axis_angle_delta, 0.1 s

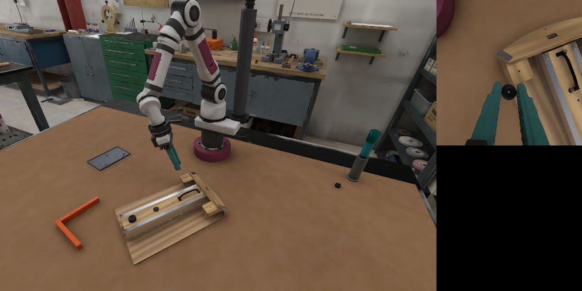R 257 -23 99, -13 26 -96, 86 50 2, 21. Camera 785 337 599, -78 -30 -55, -39 92 4

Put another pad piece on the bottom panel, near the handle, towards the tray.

position: -0.1 3.1 -1.0; rotation: 0.31 -0.10 -0.95 3.4; gripper: 1.5
